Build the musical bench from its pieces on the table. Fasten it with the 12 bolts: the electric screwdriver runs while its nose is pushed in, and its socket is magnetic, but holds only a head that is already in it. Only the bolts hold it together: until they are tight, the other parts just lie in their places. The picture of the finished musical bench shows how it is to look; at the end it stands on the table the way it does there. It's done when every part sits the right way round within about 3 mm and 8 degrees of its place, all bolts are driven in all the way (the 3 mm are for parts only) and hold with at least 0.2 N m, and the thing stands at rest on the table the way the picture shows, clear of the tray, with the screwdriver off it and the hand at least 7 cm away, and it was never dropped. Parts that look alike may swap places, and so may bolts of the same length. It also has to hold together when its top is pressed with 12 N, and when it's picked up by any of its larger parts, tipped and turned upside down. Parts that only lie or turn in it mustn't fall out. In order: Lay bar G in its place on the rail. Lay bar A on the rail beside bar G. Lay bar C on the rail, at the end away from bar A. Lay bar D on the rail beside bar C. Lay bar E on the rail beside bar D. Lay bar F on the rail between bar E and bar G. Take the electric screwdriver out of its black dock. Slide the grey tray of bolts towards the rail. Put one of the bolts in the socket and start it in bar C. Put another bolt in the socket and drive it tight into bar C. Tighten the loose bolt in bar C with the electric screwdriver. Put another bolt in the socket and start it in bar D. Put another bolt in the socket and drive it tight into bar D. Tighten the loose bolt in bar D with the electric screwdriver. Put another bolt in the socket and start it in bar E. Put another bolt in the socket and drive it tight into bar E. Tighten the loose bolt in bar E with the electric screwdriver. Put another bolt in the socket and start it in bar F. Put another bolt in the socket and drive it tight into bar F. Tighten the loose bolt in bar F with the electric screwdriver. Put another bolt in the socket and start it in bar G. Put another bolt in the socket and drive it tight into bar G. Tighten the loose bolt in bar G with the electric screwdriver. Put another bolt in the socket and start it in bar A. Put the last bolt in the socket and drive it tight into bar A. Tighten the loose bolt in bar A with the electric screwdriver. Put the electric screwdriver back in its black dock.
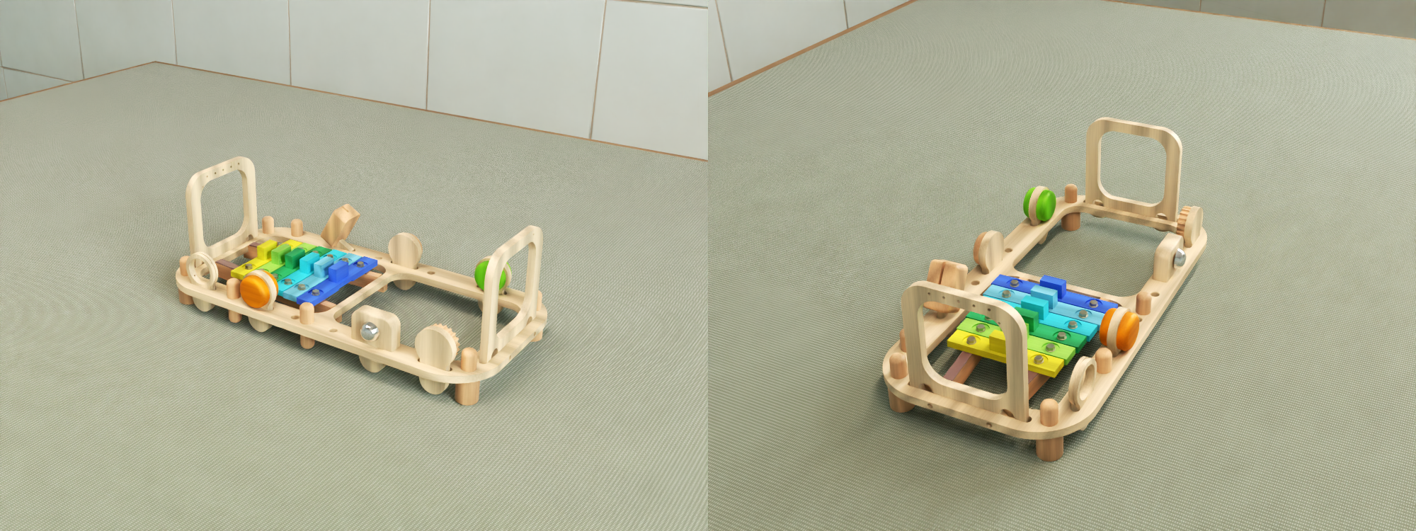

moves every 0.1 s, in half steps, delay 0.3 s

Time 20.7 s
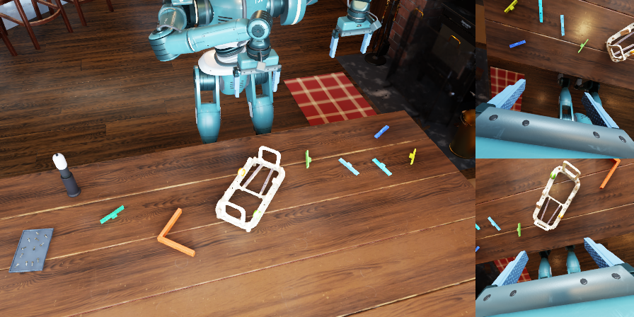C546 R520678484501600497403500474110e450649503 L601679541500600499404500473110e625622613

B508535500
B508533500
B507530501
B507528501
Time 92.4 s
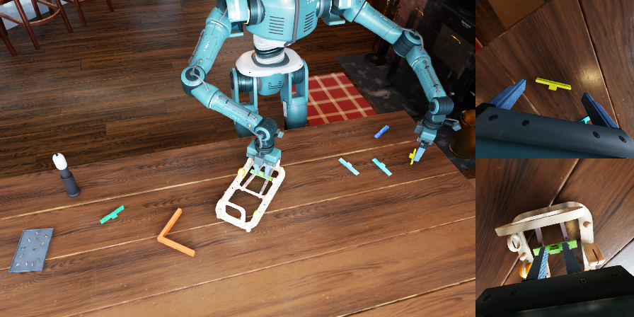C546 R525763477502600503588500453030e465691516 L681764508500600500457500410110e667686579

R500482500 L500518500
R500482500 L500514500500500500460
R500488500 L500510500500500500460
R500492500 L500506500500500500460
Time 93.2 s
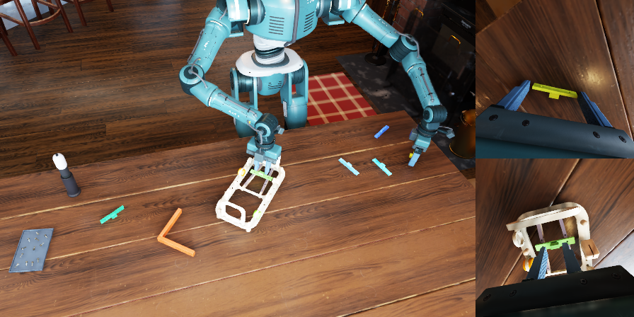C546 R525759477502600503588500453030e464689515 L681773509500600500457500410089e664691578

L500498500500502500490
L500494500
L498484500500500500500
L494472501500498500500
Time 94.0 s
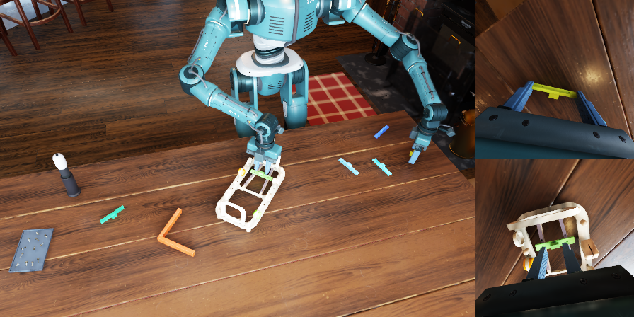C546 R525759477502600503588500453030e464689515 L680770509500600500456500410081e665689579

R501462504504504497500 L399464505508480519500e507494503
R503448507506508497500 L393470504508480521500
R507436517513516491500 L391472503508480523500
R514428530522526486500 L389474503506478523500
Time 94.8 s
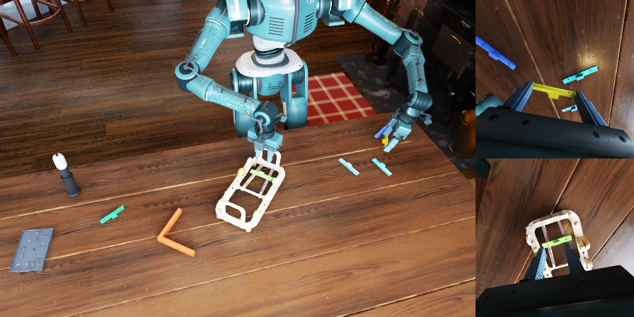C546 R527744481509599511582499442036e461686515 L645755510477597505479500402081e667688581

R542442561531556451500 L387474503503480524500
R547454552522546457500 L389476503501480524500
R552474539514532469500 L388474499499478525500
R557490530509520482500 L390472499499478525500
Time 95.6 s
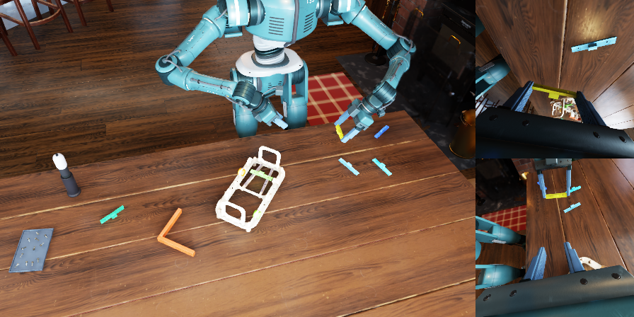C546 R545722503569570521528501404036e444689528 L597744510445584494510500401081e663695580

R549512513 L438482496496488513500
R543510512e530508484 L459488498498492509500
R532508508 L478494500499496506500
R522506506
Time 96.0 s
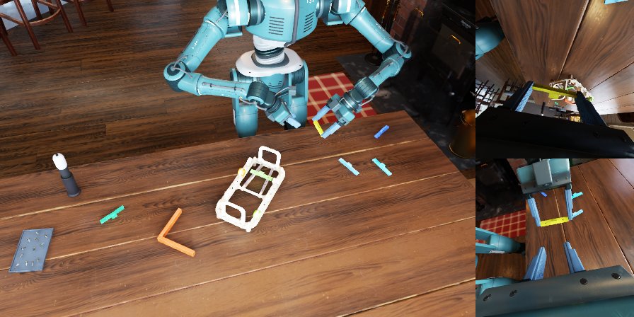C546 R557725507570568520526502403036e451694524 L576738510435574484524500403081e659699577

hold
hold
R500500500 L502500500
hold
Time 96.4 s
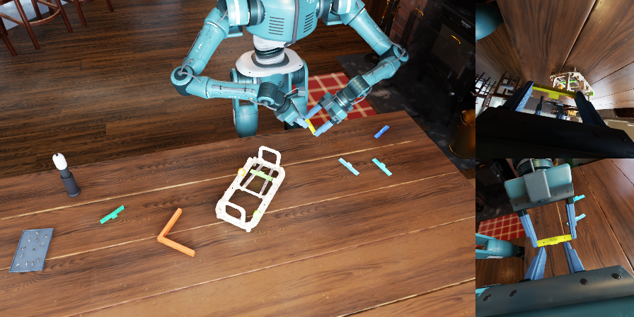C546 R564727509570568520526502403036e457695522 L570737509432571481528501404081e657701577

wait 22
R504504501
R508508500
R515514503
R520520506
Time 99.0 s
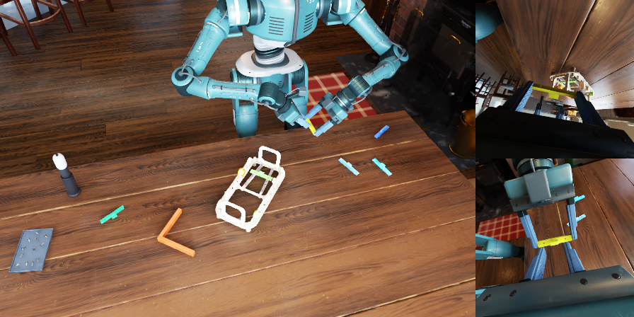C546 R565727509570568520526502403036e457696522 L570737509432571481528501404081e657701577

R520522508
R518518507
R513512506
R509510502
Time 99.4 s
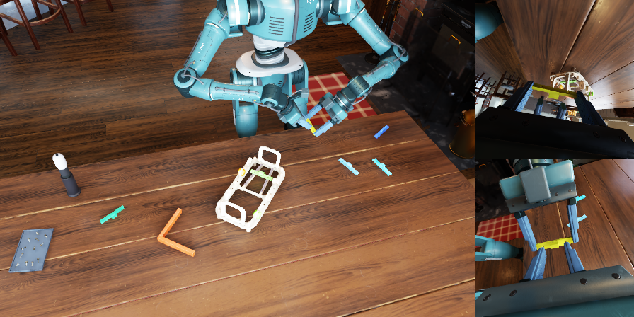C546 R568729510570568520526502404036e459697521 L570737509432571481528501404081e657701577

hold
R502502500
R500500500498500500464
hold
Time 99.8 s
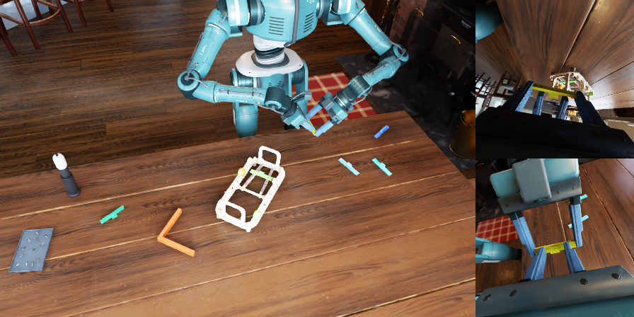C546 R571732511570568520526502403036e462699521 L570737509432571481528501404081e657701577

R502500500500500500500
hold
hold
R500500500
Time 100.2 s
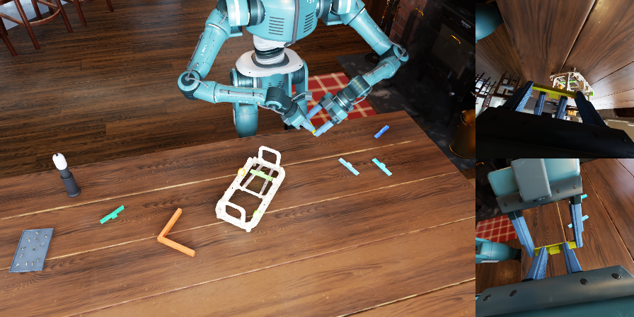C546 R571733511570569520526501403026e462699521 L570737509432571481528501404081e657701577

hold
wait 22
L500500500498500500529
hold
hold
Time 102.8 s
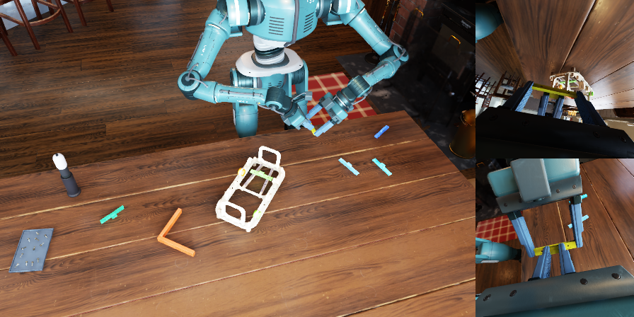C546 R571733511570569520526501403017e462699521 L570737509432571481528501404081e658701577

L500500500
hold
hold
hold
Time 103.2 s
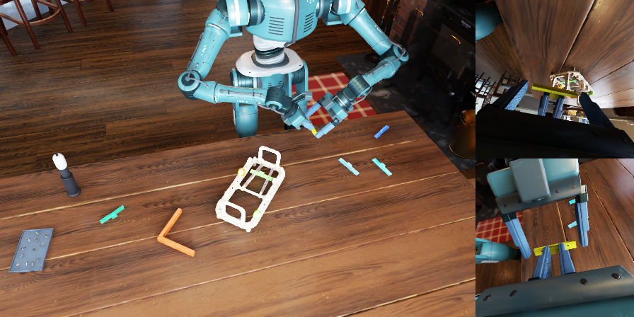C546 R571733511570568520526501403017e462699521 L570737509432571480528500404105e658701577

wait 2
R498500498500498500500 L504498499
R491502494499494504500 L508494500
R477504484496488513500 L515484503
R459506475492478520500 L522478508502502498500
R435508459485466529500 L532476516503508493500
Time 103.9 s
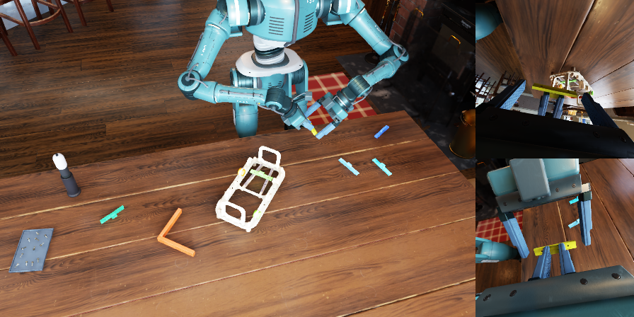C546 R571733511570569521527501404017e462699521 L570736509432571480528500404110e658701577

R417508447480458536500 L541482525504516487500
R409508438475452541500 L550492539504530477500
R404508435471448542500 L556504550504544467500
R404508433467448539500 L563518561500558455500
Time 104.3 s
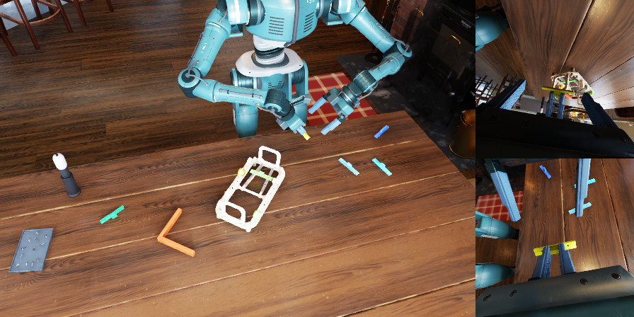C546 R560734504553581526545500410017e463695518 L576732512434573483524500403110e661698578

R406514433466452535500e492460489 L570526568496568448500
R422526442467458529500 L574528569489572445500
R440536452471466520500 L573526563484570446500
R461542467480476512500 L565522555481562453500
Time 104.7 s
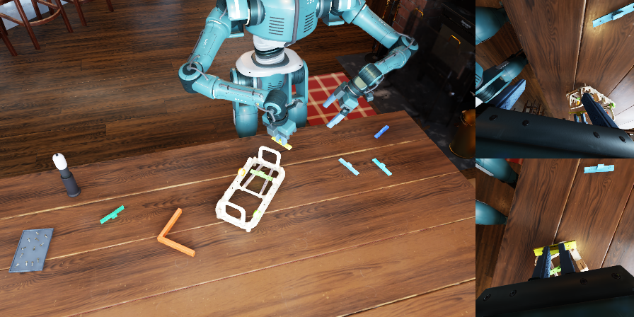C546 R540736490519596520574499432017e465686514 L589734523454589503490498400110e664691578

R475542478487486509500 L553514543481552463500
R488536490493492505500 L538510529485538476500
R495524497 L524506518489524486500
L512502508495512493500
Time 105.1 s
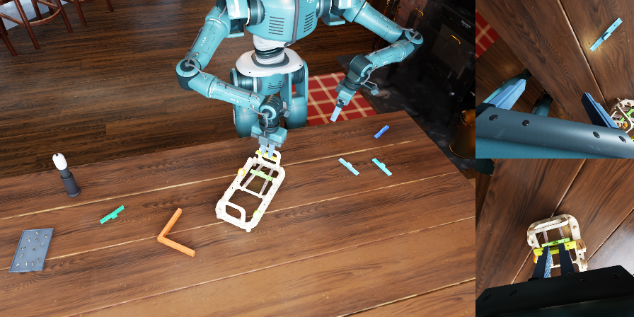C546 R528744481503600505587500450017e462683514 L604739535490599505445499416110e667686579

R500504500 L502500502
hold
hold
hold
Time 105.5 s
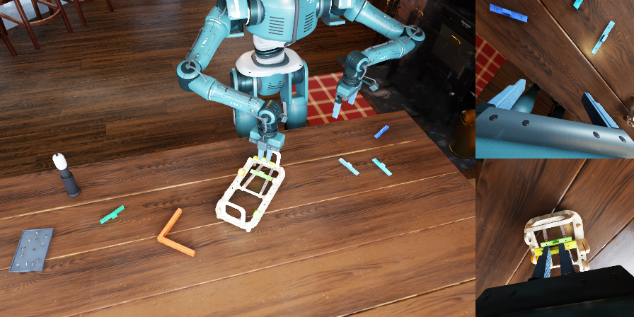C546 R527748480501600503588500453017e462685514 L608739538500600499433499426110e669684582

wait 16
R500504500
R500510498
R500520500
R500530500
R500536500
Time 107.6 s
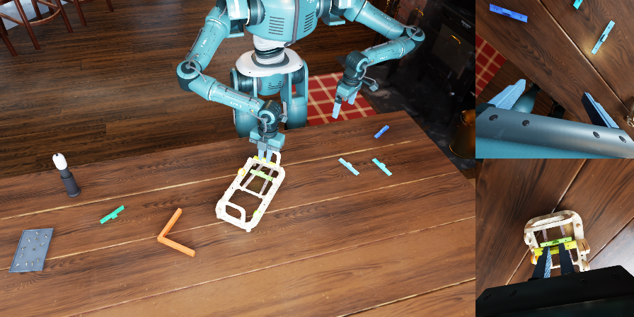C546 R527748480502600503588500452017e462685514 L608739538500600499433500426110e669684582

R500536498
R500532500
R502528502
R500520500
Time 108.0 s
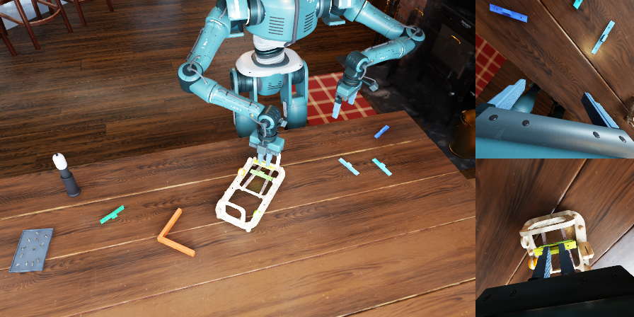C546 R527754480501600503588500452017e463687515 L608739538500600499433500426110e669684582

R500514500
R500508500
R500506500
hold
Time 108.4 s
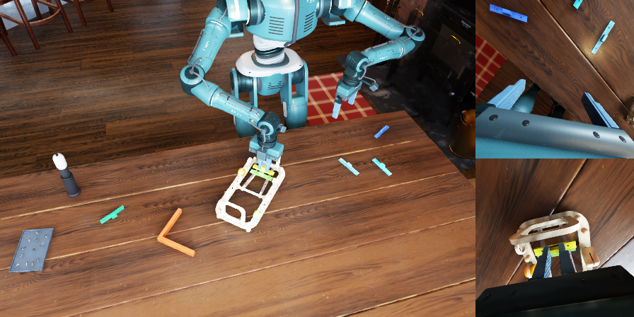C546 R527760480501600503588500452017e464690515 L608739538500600499433500426110e669684582

hold
hold
hold
hold
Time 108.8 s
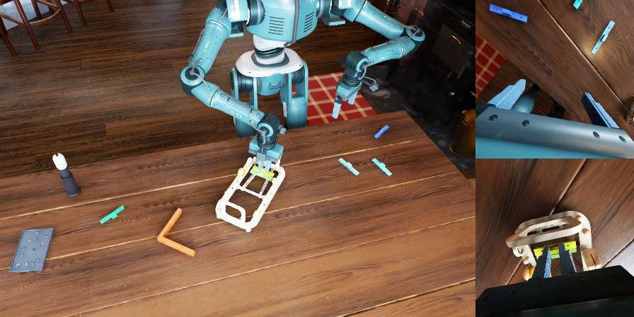C546 R527761480502600503588500452017e465690515 L608739538500600499433500426110e669684582

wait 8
R498500502
hold
R498500502
hold
hold
hold
hold
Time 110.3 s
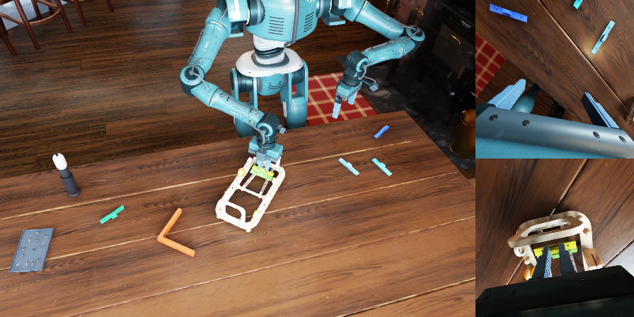C546 R527761480501600503588500452017e464690516 L608739538500600499433500426110e669684582

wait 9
R500502500
R500506500
R500508500
R500508500
R498506500
R498506500
R498506498
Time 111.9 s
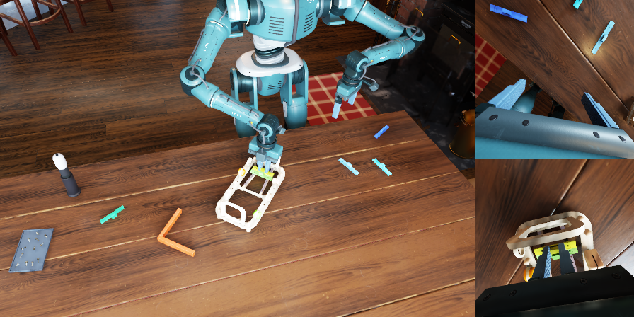C546 R527762480502600503588500452017e464691516 L608739538500600499433500426110e669684582

R500508498
R500500500
hold
hold
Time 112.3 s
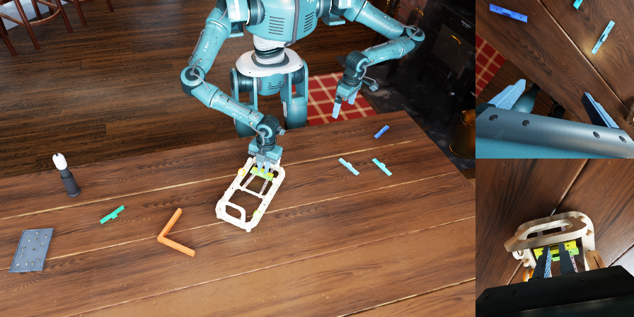C546 R527763480501600503588500452017e465691516 L608739538500600499433500426110e669684582

hold
hold
hold
hold
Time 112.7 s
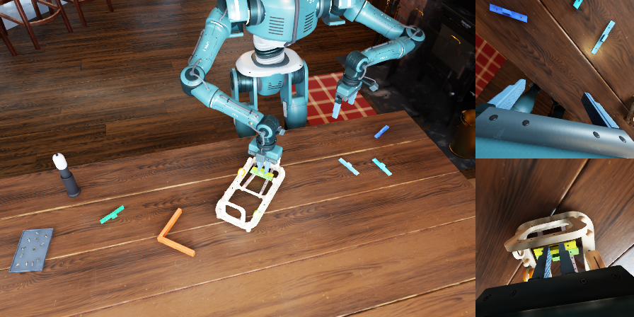C546 R527763480501600503588500452017e464691516 L608739538500600499433500426110e669684582

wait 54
R500500498500500500514
hold
hold
hold
hold
hold
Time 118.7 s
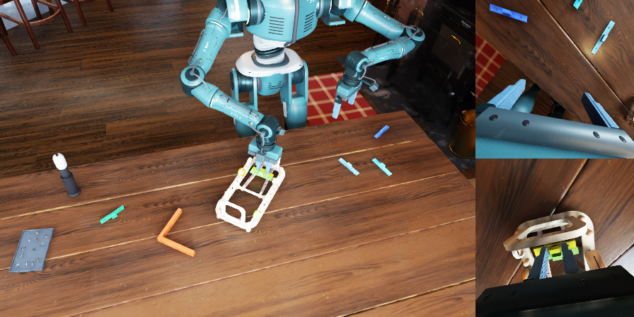C546 R527763480501600503588500452030e464691516 L608739538500600499433500426110e669684582

hold
R500498500
R500492500
R500484500
R498474500
R498460502
R500446502
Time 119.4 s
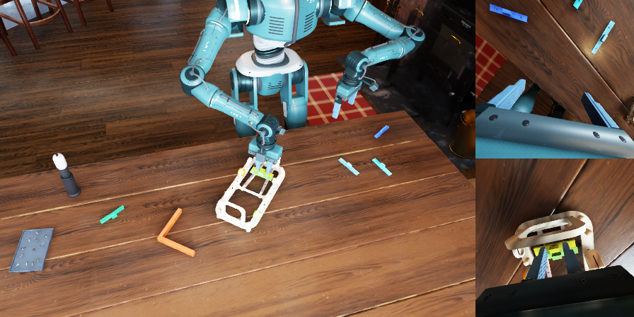C546 R527762480502600503588500452031e464691516 L608739538500600499433500426110e669684582

R500432500
R500428500
R500434500
R500446500
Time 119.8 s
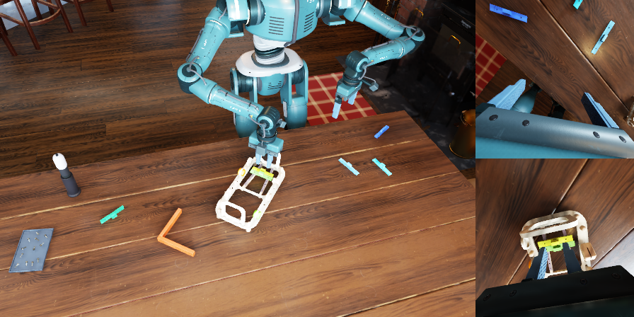C546 R527753480502600503588500452031e463688515 L608739538500600499433500426110e669684582

R500462500500500500500
R500478500
R500490500
hold
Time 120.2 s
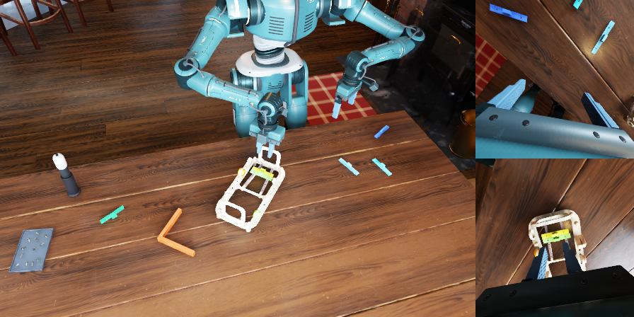C546 R527739480502600503588500452031e461682514 L608739538500600499433500426110e669684582

hold
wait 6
B501497500
B502492500
R500500498 B504486500
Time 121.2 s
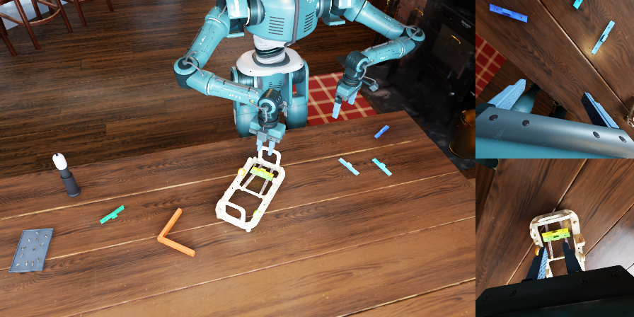C546 R527738480502600503588500452031e461682514 L608739538500600499433500426110e669684582

B505481500
B506477500
B507473500
B508470499
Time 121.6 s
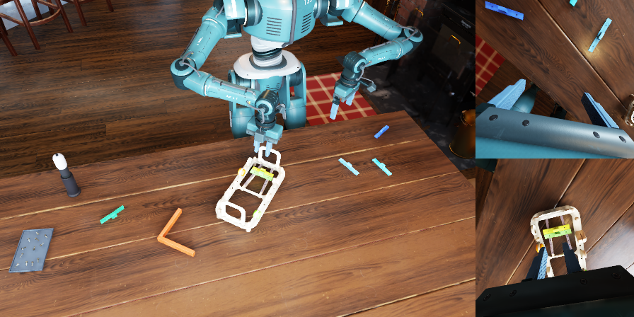C546 R523738478502600503588500452031e458682512 L605739536500600499433499426110e667684580

B508466499
B509464500
B510463500
B510462500
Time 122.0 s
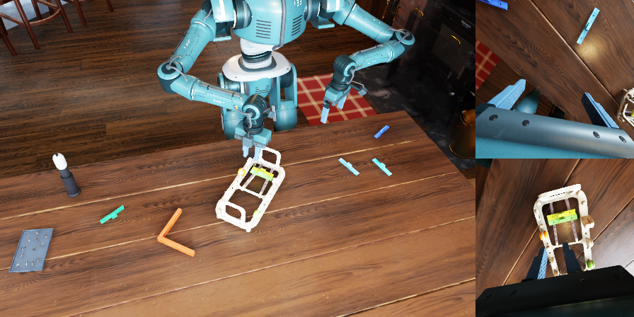C546 R513738472502600503588500452031e448682506 L594739530500600499433500426110e657684575

B510462500
B509463500
B509464499
B509466499
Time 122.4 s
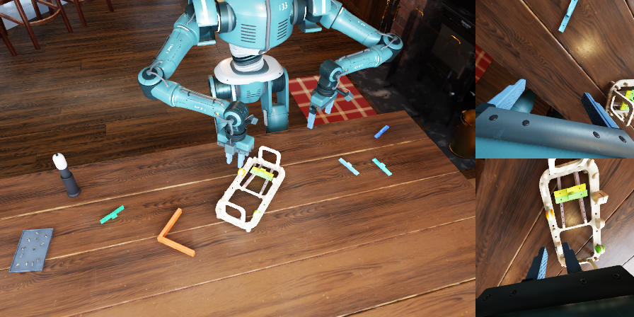C546 R499738464502600503588500452031e434682498 L580740522500600499433500426110e643684566

B508469500
B507472500
B506476500
B505480500
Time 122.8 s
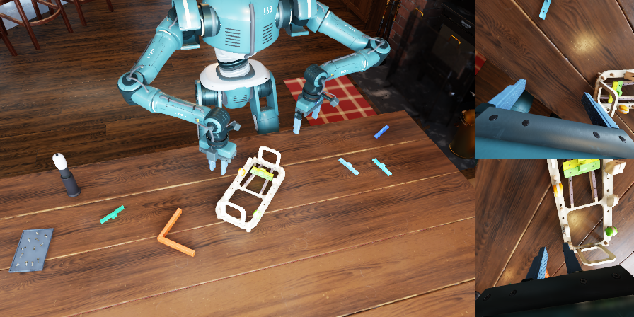C546 R485738456502600503588500452031e421682491 L567739514500600499433500426110e629684558

B504485500
B503490500
hold
hold
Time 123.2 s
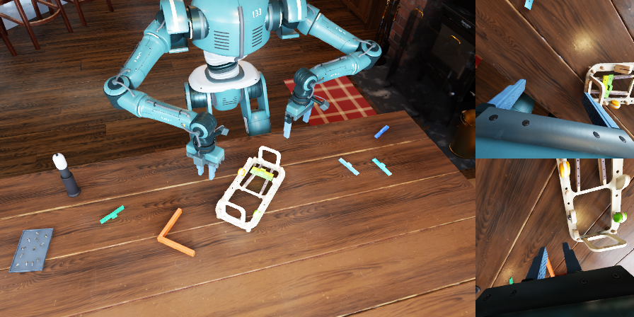C546 R476738451502600503588500452031e411682485 L558739509500600499433500426110e620684553

hold
hold
hold
hold
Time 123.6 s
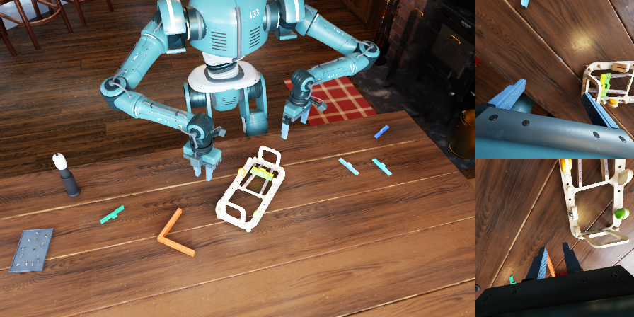C546 R475738450502600503588500452031e409682484 L557739508500600499433500426110e618684551

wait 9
L509502502
L520504508
L539508515
L559512521
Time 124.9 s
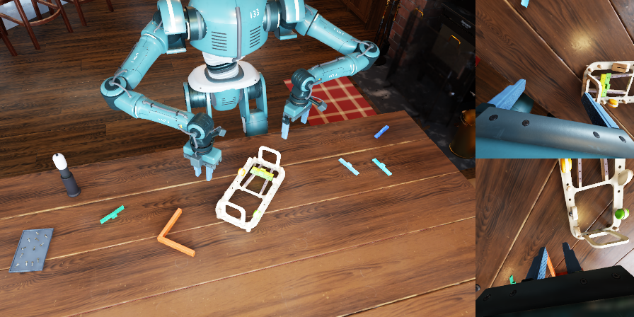C546 R475738450502600503588500452031e409682484 L557739508500600499433500426110e618684551

L579516528
L594518533500502500500
L600518534
L600520534
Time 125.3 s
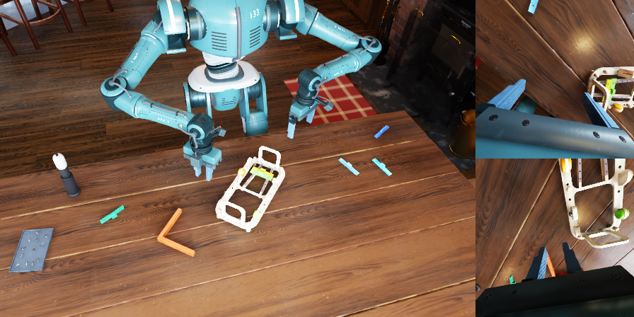C546 R475738450502600503588500452031e409682484 L564741511500600499433500426110e622682559

L600520534
L600520534
L600518534
L600516534500502500500
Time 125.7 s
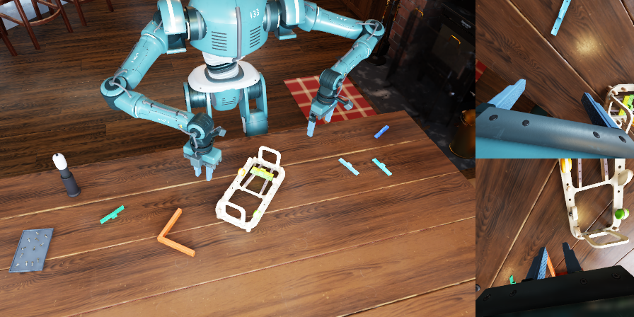C546 R475738450502600503588500452031e409682484 L584745518500600499432499427110e627675579

L598518534
L598522534
L597524537
L599522536
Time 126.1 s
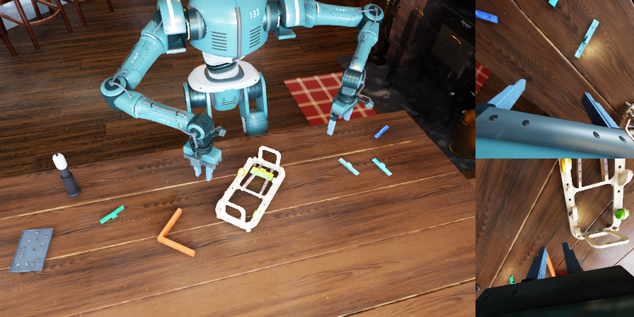C546 R475738450502600503588500452031e409682484 L605749525500600499432499427110e628667593

L598520534500502498500
L598518532
L596520535
L596522535
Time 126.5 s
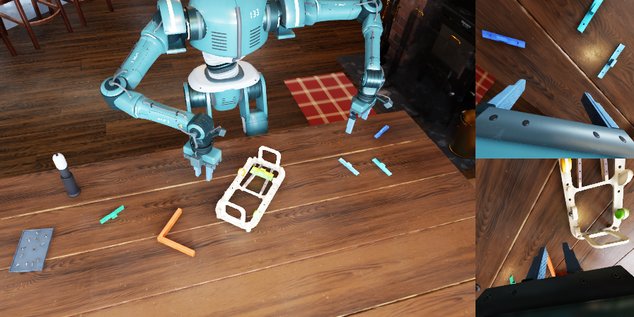C546 R475738450502600503588500452031e409682484 L626754532500600499431499427110e627663600

L588520532
L575516528
L557510520
L537506513
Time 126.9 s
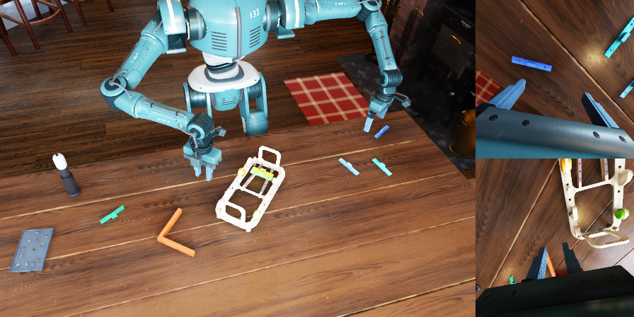C546 R475738450502600503588500452031e409682484 L647758540500600499431499428110e626662601

L520502506500502500500
hold
hold
hold
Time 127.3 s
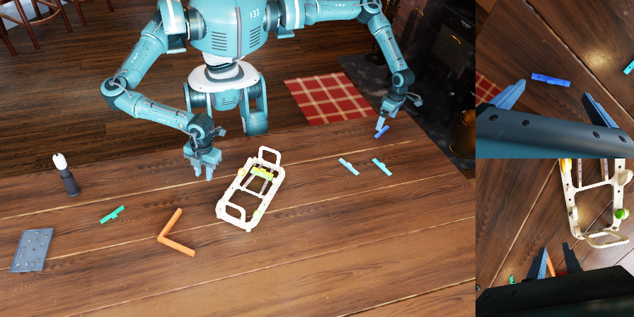C546 R475738450502600503588500452031e409682484 L659760544500600499431499428110e627663600

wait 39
L500502500500500500460
L500502500502500500460
L500506500502500500460
L500508500500500500460
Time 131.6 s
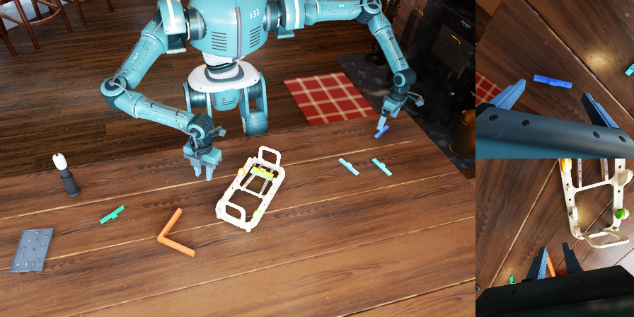C546 R475738450502600503588500452031e409682484 L660760545500600499430499428110e627663600

L500512502500500500460
L500514502500500500460
L498514502500502500461
L496514503
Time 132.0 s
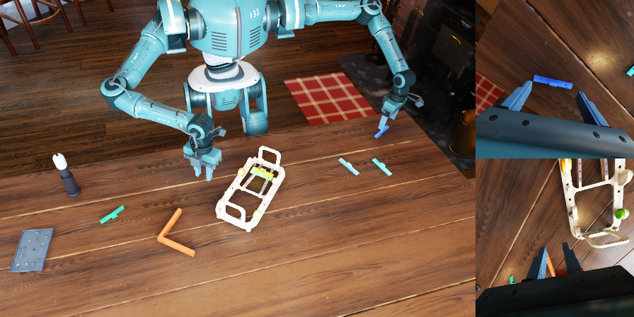C546 R475738450502600503588500452031e409682484 L660761545500600500430500428082e627664599

L498516502
L499516504
L499516504
L498516502500500498500
